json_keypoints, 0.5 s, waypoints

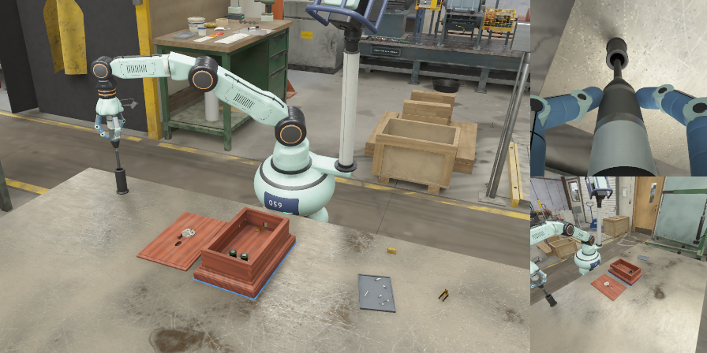R 268 -582 235, 1 2 -100, 100 0 1, 29, tips 0 -23 145, 20 14 145, -18 9 143. Base. Camera 1561 565 907, -82 -34 -45, -39 92 2
{"arm": {"points": [266.6, -585.0, 355.4, 243.6, -582.1, 235.2, 292.5, -582.2, 235.8], "thumb": [0.0, -23.5, 144.6], "index": [19.9, 13.7, 145.3], "middle": [-17.7, 8.6, 143.0]}, "base": [0.0, 0.0, 0.000]}

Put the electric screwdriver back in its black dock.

{"arm": {"points": [266.5, -584.7, 280.4, 250.8, -582.1, 160.2, 285.4, -582.2, 160.7], "thumb": [0.0, -7.1, 136.7], "index": [-2.6, -1.7, 131.3], "middle": [-0.6, -1.3, 132.2]}, "base": [0.1, 0.2, 0.000]}
